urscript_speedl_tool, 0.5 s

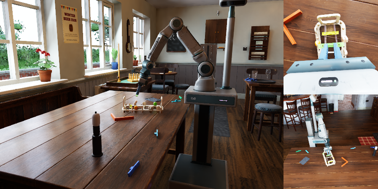R -30 303 1606, -34 94 1, 5 0 100, 17. Base. Camera 444, 0 19 98, 100 0 0

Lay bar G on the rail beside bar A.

speedl(in_tool([-0.002, 0.000, 0.110, 0.00, 0.00, 0.00]), a=5)
rq_move(223)
set_base([0.000, 0.000, 0.000])
